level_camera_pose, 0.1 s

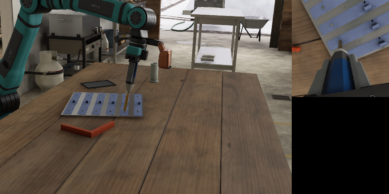R -44 358 1451, -16 99 -6, 22 10 97, 31. Base. Camera 502, 1 29 96, 100 -3 0
R489590613484599494522510597031 B500500500

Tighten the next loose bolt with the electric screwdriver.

R489590612485599494522510597000
